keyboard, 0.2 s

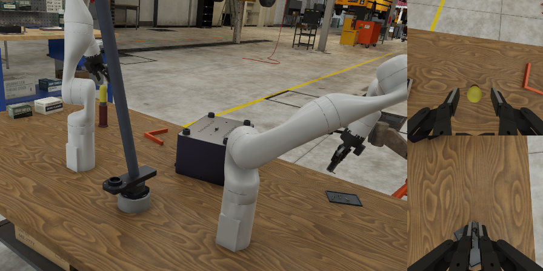R 525 522 1212, -33 94 7, 58 15 80, 8. L -434 388 1689, 22 87 45, 90 0 -44, 57. Camera 627, 3 35 94, 100 -10 0

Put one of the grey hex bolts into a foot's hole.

R> a34 r15 w25 i4 j6 x2
